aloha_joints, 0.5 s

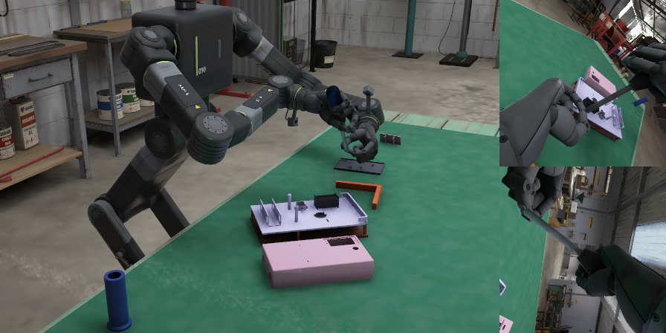R joints 59 21 -78 114 -19 -91 17, 527 -58 245, 72 -57 -40, 68 68 27, 0, tips 16 47 123, 23 58 124, 5 52 124, -10 37 75, -23 36 73. L joints 40 31 -44 77 113 -55 13, 489 41 140, -46 -84 -27, -89 43 17, 0, tips 17 -39 106, 19 -52 107, 7 -45 63, -10 -43 56, -22 -42 51. Torso joints 308. Base. Camera 1030 -1446 719, -46 81 -37, 87 49 -1
[0.698, 0.544, -0.767, 1.340, 1.967, -0.957, 0.221, 0.00, 0.017, -0.039, 0.106, 0.019, -0.052, 0.107, 0.007, -0.045, 0.063, -0.010, -0.043, 0.056, -0.022, -0.042, 0.051, 1.028, 0.372, -1.366, 1.998, -0.340, -1.596, 0.290, 0.00, 0.016, 0.047, 0.123, 0.023, 0.058, 0.124, 0.005, 0.052, 0.124, -0.010, 0.037, 0.075, -0.023, 0.036, 0.073, 0.308, 0.000, 0.000, 0.000]

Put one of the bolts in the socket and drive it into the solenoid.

[0.692, 0.539, -0.762, 1.328, 1.972, -0.961, 0.202, 0.00, 0.017, -0.038, 0.106, 0.019, -0.052, 0.108, 0.007, -0.044, 0.063, -0.010, -0.043, 0.057, -0.021, -0.042, 0.051, 1.025, 0.362, -1.374, 1.989, -0.350, -1.605, 0.290, 0.00, 0.016, 0.052, 0.121, 0.023, 0.057, 0.124, 0.005, 0.049, 0.123, -0.010, 0.041, 0.066, -0.021, 0.039, 0.060, 0.308, 0.000, 0.000, 0.000]
